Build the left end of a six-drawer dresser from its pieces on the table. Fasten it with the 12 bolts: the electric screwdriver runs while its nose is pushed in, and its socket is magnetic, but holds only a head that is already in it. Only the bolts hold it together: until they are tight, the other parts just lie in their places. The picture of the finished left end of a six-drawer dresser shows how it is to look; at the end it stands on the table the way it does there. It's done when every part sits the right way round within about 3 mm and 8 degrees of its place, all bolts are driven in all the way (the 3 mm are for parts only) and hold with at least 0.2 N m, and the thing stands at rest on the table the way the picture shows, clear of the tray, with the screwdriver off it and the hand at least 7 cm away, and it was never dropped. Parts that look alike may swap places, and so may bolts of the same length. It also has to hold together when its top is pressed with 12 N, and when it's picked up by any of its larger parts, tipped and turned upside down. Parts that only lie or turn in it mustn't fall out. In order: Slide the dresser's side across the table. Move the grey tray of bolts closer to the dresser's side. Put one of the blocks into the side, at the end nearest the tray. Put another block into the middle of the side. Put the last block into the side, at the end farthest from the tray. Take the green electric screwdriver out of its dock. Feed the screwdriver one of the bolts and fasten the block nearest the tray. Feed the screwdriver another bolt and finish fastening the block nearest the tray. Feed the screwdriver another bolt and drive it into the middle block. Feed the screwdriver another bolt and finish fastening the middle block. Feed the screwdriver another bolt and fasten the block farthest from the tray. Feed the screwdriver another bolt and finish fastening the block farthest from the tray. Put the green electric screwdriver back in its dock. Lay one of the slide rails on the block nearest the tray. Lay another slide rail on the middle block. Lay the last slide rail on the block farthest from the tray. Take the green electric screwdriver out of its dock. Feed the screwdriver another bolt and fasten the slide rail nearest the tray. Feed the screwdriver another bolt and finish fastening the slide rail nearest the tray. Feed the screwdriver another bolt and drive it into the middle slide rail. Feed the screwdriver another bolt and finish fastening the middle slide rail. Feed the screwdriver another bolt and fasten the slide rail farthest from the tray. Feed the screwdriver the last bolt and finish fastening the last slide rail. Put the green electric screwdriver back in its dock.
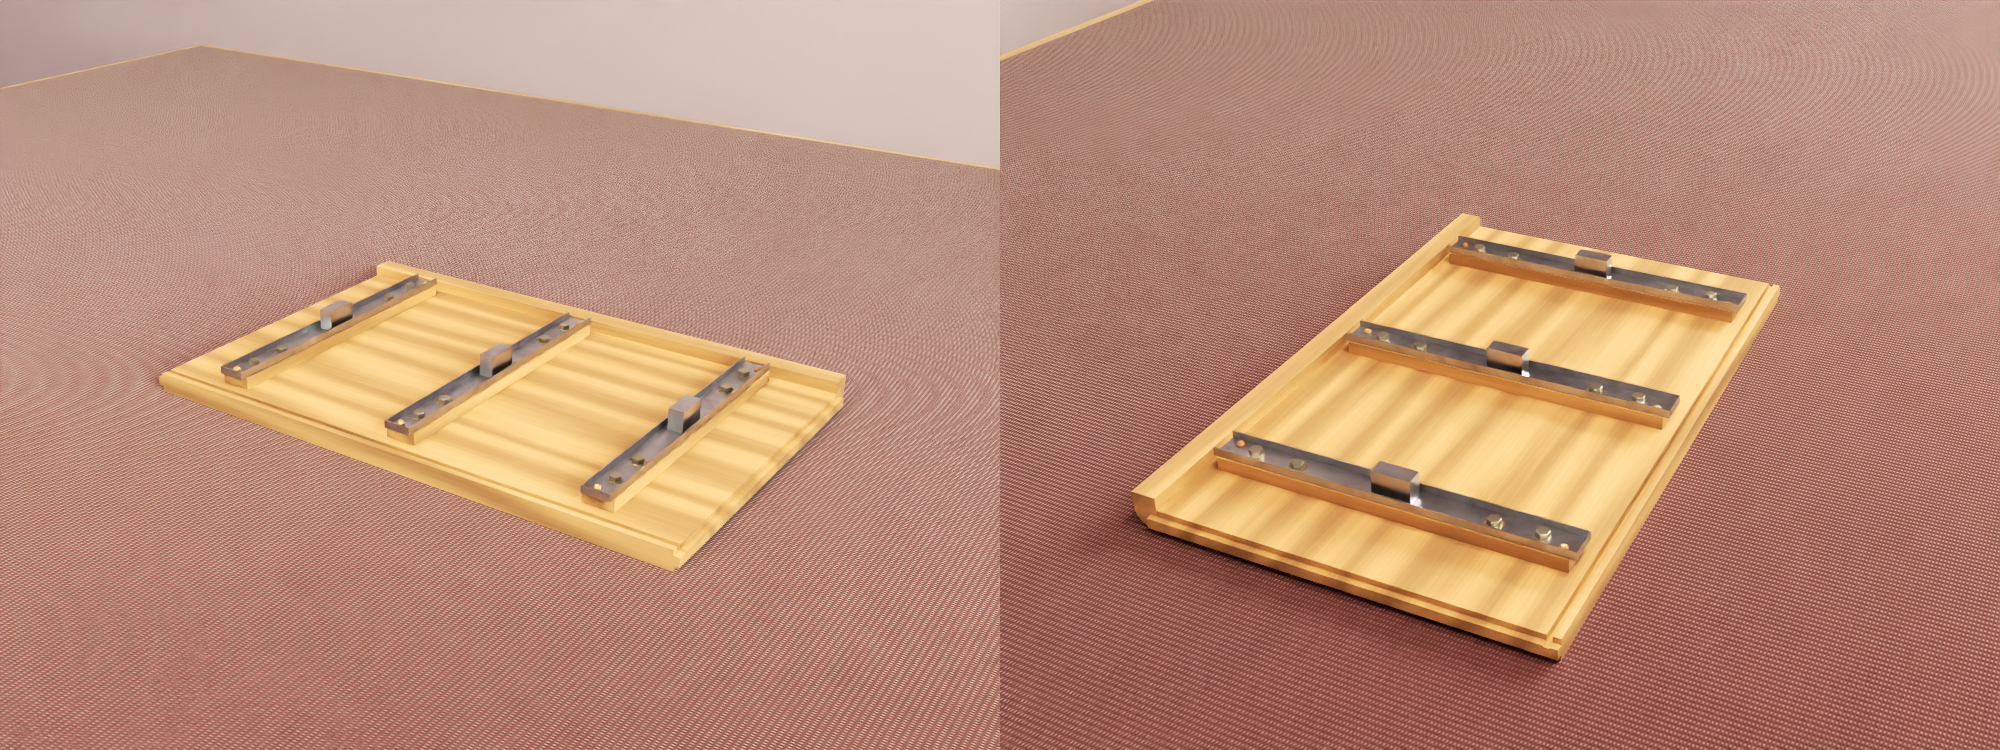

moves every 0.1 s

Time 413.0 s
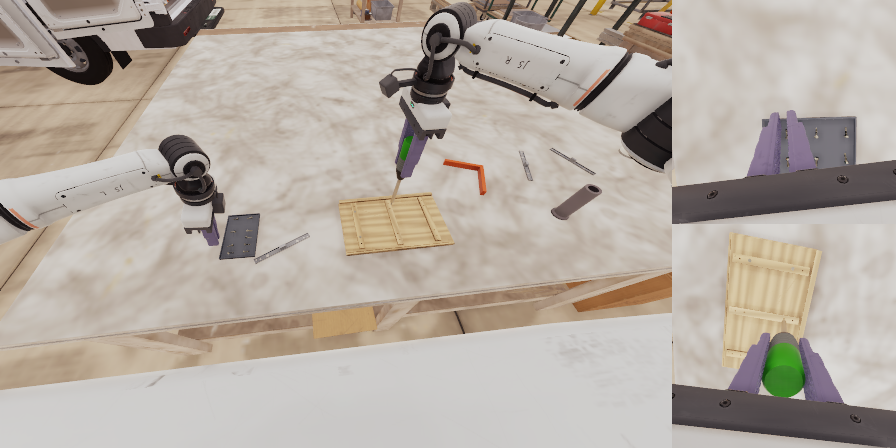C555 R543601356498600501486499599038e594537301 L419633323476597496482499598009e386553272

R500510501
R500509501
R500506500
R500503500
